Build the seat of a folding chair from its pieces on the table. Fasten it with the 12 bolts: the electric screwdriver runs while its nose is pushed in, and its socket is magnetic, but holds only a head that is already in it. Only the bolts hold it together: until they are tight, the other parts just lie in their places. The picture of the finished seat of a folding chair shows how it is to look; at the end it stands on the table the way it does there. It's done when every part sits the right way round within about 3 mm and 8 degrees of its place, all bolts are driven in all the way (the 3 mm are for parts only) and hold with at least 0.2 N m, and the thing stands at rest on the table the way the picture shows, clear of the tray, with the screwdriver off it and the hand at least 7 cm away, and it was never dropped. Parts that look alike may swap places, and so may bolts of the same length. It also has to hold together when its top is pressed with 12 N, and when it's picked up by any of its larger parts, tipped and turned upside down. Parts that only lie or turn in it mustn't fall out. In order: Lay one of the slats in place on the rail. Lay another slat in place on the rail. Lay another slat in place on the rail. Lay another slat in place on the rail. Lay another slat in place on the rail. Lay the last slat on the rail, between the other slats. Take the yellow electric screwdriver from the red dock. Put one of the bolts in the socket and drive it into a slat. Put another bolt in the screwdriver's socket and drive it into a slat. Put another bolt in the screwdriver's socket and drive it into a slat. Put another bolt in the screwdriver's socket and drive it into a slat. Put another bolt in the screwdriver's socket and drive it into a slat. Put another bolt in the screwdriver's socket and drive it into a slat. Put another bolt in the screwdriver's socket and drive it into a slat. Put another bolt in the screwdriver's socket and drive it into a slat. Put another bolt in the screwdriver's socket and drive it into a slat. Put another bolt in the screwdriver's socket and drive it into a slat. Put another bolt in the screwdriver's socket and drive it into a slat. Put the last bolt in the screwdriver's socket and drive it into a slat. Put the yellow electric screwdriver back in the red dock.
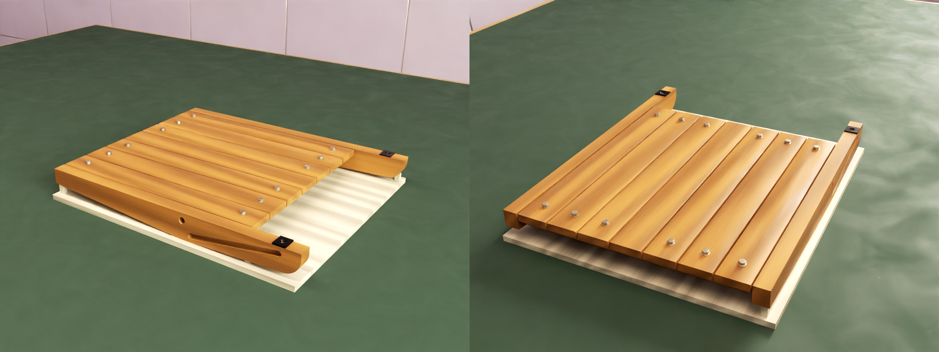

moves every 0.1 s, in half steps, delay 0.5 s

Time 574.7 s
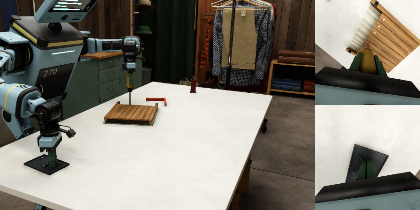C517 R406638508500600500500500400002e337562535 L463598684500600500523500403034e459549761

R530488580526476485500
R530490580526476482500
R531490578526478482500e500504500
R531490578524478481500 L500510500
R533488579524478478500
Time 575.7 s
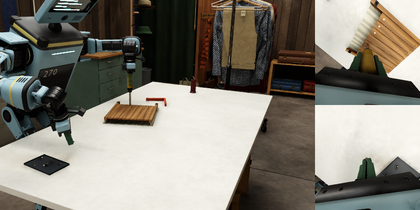C517 R418625542518591537537529412002e334563535 L463599684500600500523500403034e459550761

R529488579520482473500 L500510500
R527488578520484473500
R530488577520486473500
R533484577520486470500
R533486577520486470500
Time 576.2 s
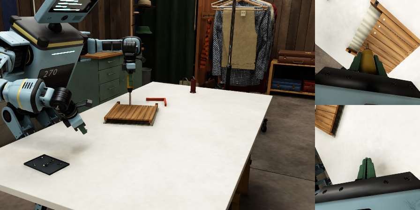C517 R427622564527576559560535428002e336568536 L463599684500600500523500403034e459549761

R531488578520486470500 L503508500
R531486576518488469500
R529484572517490468500e517538520
R529484574517492468500
R530486577519494467500 L500508500
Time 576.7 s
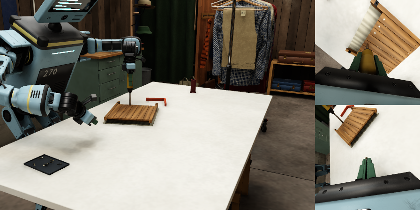C517 R436618585535555576578528444002e340576540 L463599684500600500523500403034e459549761

R528490573517494470500
R525490561515496474500 L500510500
R519492542510498480500
R511496526507498488500 L501510498
R506498512
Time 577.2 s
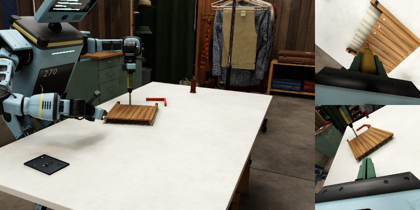C517 R443614606540530587589511455002e346588546 L463599684500600500523500403034e459549761

R502500504501500498500
R501500498
L500508500
hold
L502508501
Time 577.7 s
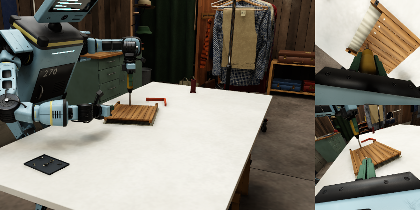C517 R448612617541515590591500458002e349596553 L463599684500600500523500403034e459550761

hold
hold
hold
hold
hold
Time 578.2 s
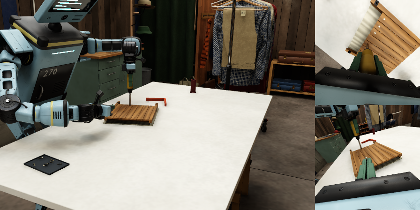C517 R448612617542515590591500458002e349596553 L463599684500600500524500403034e459550761

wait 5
L500502500500498500500
L499496502500496500500
L499490502500492500500
L500488500500488500500
L500486500500490500500
hold
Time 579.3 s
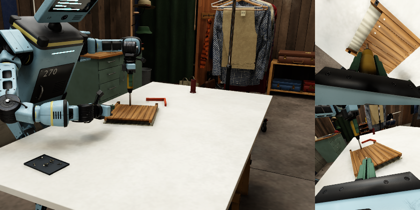C517 R448612616542515590591500458002e349596553 L463599684500600500524500403034e459549762

hold
hold
hold
hold
hold
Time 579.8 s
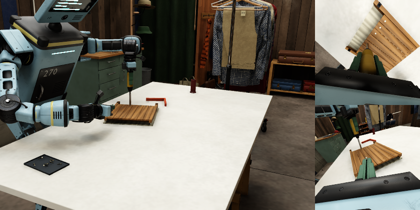C517 R448612616542515590591500458002e349596553 L463597685500600499531499405034e459549762

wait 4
L500482500
L500462500
L498460486
L492474467
L487478443501502498500
L484474421e523480420
Re501494496 L481468408500504500500
L481466406
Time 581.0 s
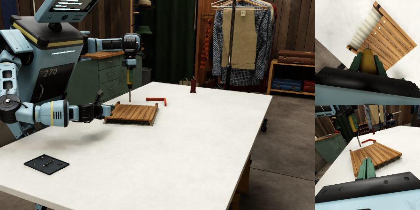C517 R448612617542515590591500458002e349596553 L463591684500600499531499405034e459547760

L479464407
L476466405500502500500
L476466405498504499500e495474404
Re500500500 L481470406498504499500
L481470408
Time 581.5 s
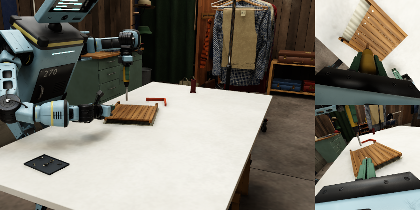C517 R448612616542515590591500458002e349595552 L459584663500600500528500404034e464542739

L478466409498504499500
L476472412
L477468413498504499500
L483480430
L490496450
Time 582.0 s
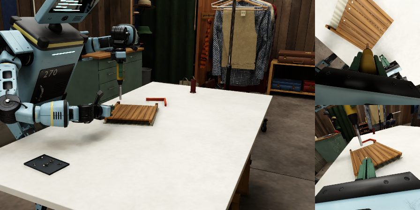C517 R448611616542515590591500458002e349595552 L453575637500600500526500403034e462535712

L496508475
L499512492
L500514500
L499514502
L499514502
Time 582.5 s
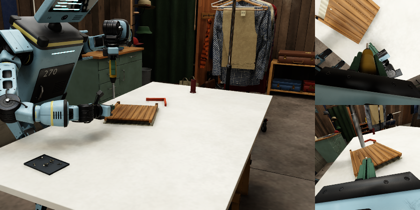C517 R448612616542515590591500458002e349596552 L448570616501600500523499403034e454532692

L499512502
L499512502
L499510502
L500508500
L500506500
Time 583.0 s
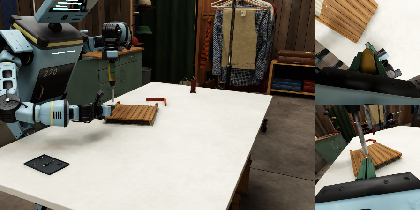C517 R448612616542515590591500458002e349596552 L448575616501600499523499403034e454534692

L500508500
L500510500
L499510502
L500510503
L500510503
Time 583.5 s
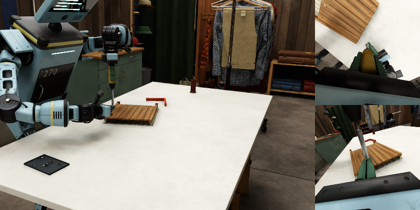C517 R448612616542516590591500458002e349596552 L448577616501600499523499403034e455536692

L502510501502500501500e500498500
hold
hold
hold
hold
